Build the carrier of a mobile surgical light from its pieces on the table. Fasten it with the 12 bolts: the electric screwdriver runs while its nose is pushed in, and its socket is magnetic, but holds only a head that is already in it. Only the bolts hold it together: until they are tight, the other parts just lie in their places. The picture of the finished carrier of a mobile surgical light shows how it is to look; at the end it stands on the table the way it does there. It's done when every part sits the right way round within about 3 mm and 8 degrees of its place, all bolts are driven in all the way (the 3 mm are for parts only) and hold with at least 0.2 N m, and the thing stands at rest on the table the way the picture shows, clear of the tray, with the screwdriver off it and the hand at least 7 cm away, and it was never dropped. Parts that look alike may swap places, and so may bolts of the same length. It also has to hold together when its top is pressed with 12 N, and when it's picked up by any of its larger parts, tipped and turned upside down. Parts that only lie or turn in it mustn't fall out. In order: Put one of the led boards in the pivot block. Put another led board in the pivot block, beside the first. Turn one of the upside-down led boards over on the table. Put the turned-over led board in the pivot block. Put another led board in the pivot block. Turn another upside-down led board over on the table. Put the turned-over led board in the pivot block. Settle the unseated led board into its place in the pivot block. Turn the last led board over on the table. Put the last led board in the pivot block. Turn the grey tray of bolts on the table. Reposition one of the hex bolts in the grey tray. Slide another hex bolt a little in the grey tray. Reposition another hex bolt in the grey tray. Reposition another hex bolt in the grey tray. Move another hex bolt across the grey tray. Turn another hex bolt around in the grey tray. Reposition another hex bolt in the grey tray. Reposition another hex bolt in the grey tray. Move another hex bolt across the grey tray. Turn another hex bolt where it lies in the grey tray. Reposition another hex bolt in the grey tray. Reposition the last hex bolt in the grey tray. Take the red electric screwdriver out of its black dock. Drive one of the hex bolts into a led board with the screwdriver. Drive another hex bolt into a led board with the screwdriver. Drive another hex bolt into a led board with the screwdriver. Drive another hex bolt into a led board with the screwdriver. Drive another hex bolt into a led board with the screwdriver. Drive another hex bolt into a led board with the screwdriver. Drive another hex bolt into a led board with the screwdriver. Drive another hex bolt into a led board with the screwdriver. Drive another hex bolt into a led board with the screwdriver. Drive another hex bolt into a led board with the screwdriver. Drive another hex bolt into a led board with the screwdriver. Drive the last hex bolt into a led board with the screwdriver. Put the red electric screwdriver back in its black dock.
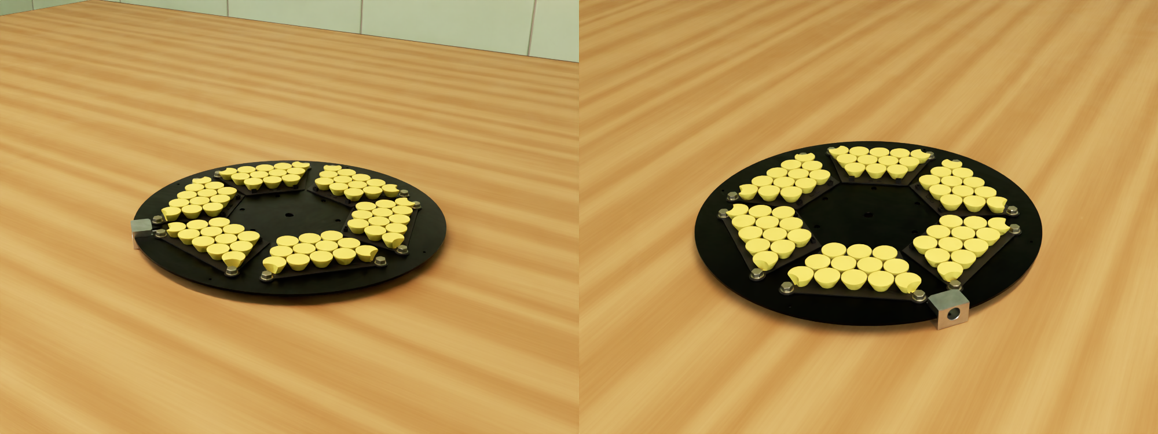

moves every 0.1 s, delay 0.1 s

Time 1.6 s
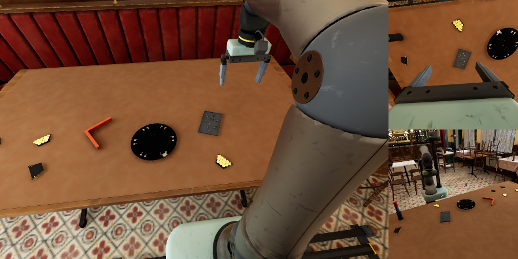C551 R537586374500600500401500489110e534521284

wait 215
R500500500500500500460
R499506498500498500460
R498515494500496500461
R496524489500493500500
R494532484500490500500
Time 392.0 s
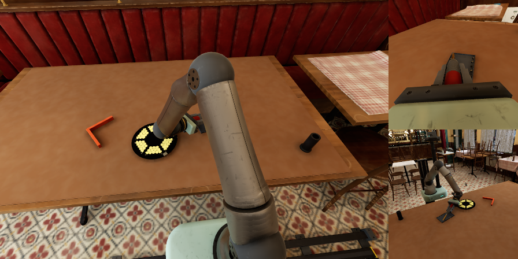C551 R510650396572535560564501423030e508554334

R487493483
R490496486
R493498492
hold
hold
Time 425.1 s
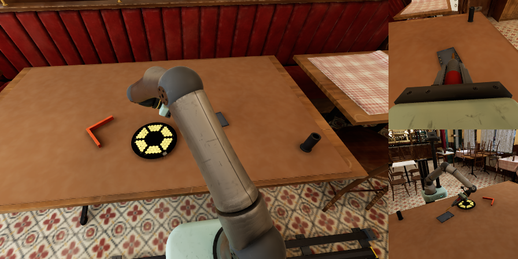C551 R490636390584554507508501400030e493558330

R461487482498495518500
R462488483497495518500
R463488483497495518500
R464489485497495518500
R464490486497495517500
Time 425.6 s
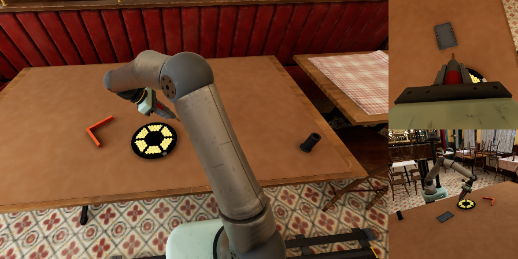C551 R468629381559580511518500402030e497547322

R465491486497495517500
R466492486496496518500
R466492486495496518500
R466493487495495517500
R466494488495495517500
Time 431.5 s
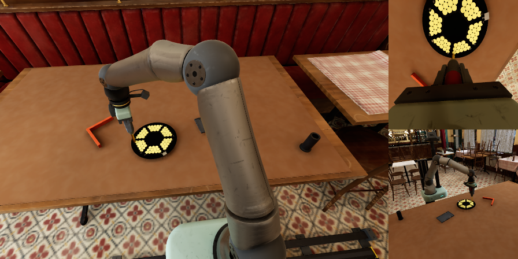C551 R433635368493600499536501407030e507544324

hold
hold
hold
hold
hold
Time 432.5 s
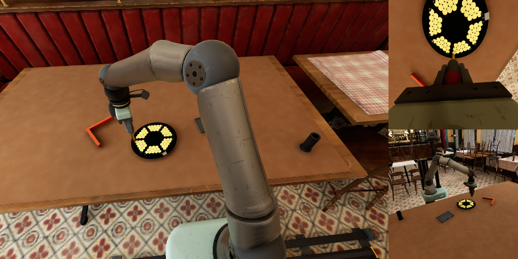C551 R433636368493600499536501407030e507544324

hold
hold
hold
hold
hold
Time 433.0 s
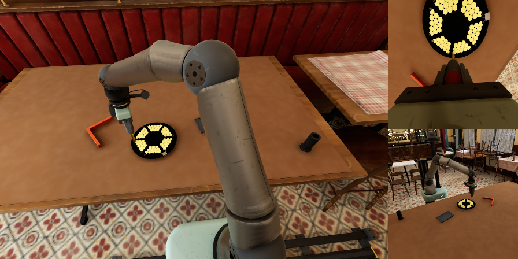C551 R433636368493600499536502407030e507544324

hold
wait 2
R501513501
R501508501
R500503501
R500498501
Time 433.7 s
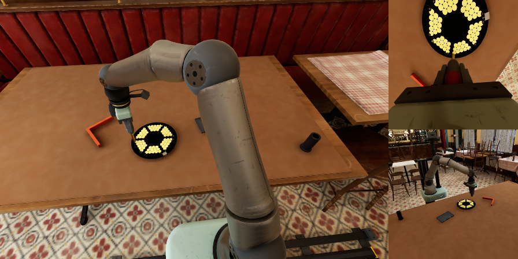C551 R434635368493600499536501407030e507543323

R500497501
R500499501
R500499502498500500500
R500498504495500500500
R499499508491500499500
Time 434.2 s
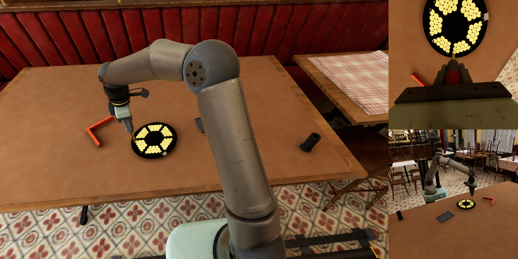C551 R434634368493600496536499407030e507545325

R498500512488500498500
R498503514485500498500
R498503514485500498500
R498503512486500499500
R498504511488499499500
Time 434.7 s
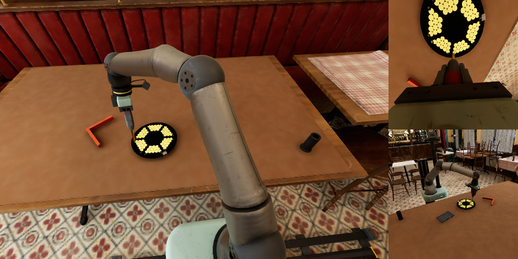C551 R433635375497596471535474410030e502561338

R499503508491499499500
R499502504494500499500
R500496501
R500491500
R500487500
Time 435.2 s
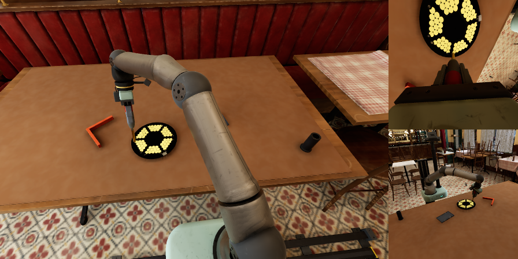C551 R432635378499591459535462414030e498569341

R500487500
R500491500
hold
hold
hold
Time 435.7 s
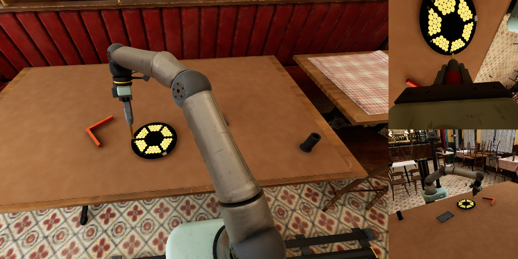C551 R432630378499591459535462414030e498568340

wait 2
R501498500
R502491500500500499500
R505485501502498497500
R512488503505495493500
R520494504508493489500
R523498504510492488500
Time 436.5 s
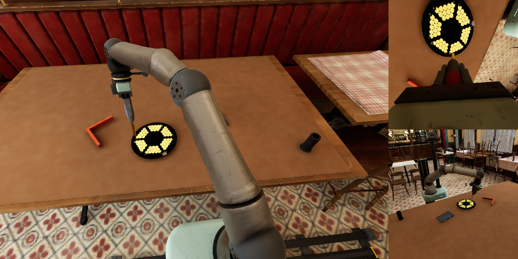C551 R436626379507593464537464414030e497565338

R524497504511492488500
R525499504511492488500
R525501503511492488500e505482489
R526502502511492488500
R526503501511492488500
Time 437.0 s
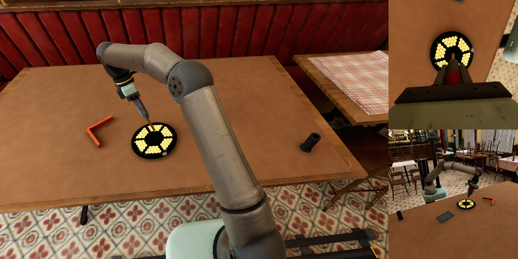C551 R450626381533594488543473414030e499555331

R526504501512492489500
R527504501512492489500
R529505501512492489500
R529507501512492489500
R529507501512492489500
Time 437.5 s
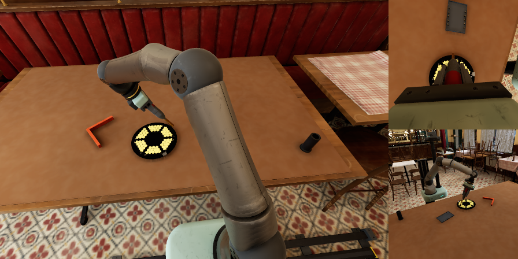C551 R466630382552584515551483416030e501545322

R529508501512492490500
R531509501512492490500
R533510502513492490500
R533511501513492491500
R535512501513492491500
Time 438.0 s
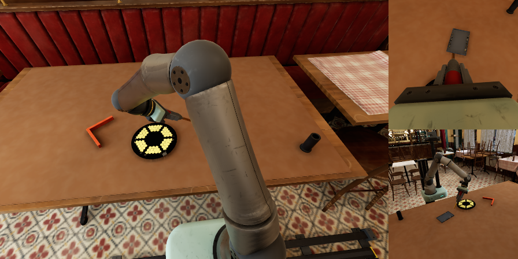C551 R483635383562566543562492422030e503540315

R536512501513493491500
R535512502514493491500
R535515504514492491500
R533518505512493492500e494513514
R520519503507496496500
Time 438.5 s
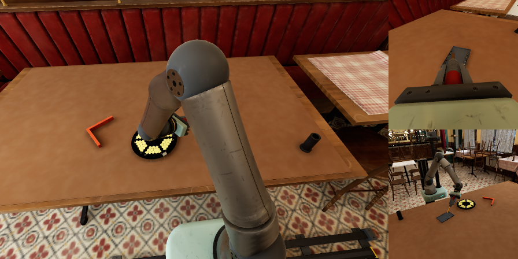C551 R503643384563541566573500431030e500542317

R508517501
R502510500501500499500
hold
hold
hold
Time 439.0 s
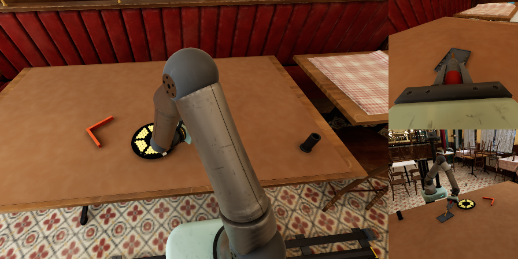C551 R507649385562536569574501433030e498546321

hold
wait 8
R500500502
R500500510
R501502517
R502506516500499500500
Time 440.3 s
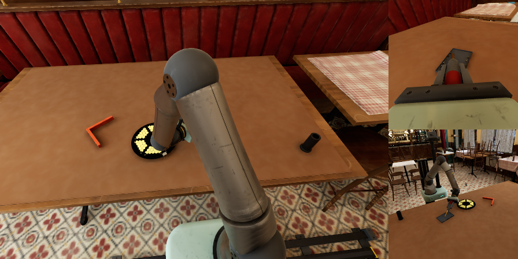C551 R507650389562536569574501433030e498547323

R503509512
R506506509
R509502506
R511499504
R511499504
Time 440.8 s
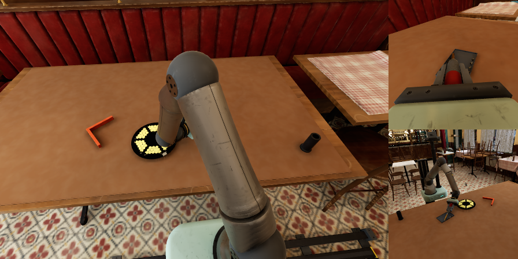C551 R511653394562536570575501434030e500549326

R511499505
R510499505500501500500
R502499504500504500500
R494500504500507500500
R491501506501509499500
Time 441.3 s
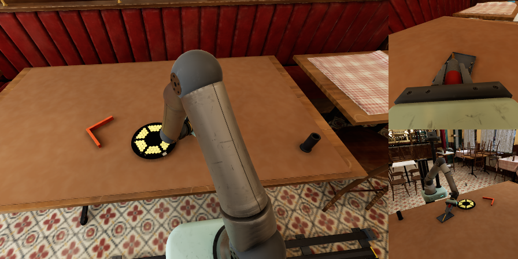C551 R513652396566536566571501429030e500550327

R493502507501508500500
R496501504500505500500
R500500501
R503500501
R506500503
